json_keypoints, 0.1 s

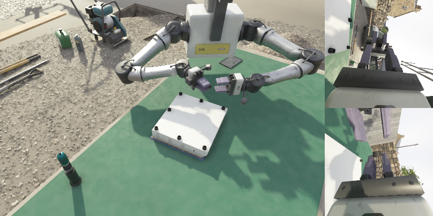R 491 -118 215, 87 50 0, 0 0 100, 18. L 483 -54 215, 3 -100 -1, 1 -1 100, 36. Base. Camera 1295 -343 878, -71 2 -70, 4 100 -1
{"right": {"points": [386.9, -177.9, 214.6, 491.0, -118.0, 195.7, 490.9, -118.0, 234.0]}, "left": {"points": [479.7, 65.8, 216.6, 483.6, -54.5, 243.2, 483.2, -53.8, 186.8]}, "base": [0.0, 0.0, 0.000]}

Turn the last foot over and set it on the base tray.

{"right": {"points": [386.8, -177.8, 214.5, 490.8, -117.9, 204.9, 490.7, -117.9, 224.9]}, "left": {"points": [483.3, 62.8, 216.0, 482.6, -57.3, 243.7, 482.5, -57.1, 187.4]}, "base": [-0.1, -0.1, 0.000]}
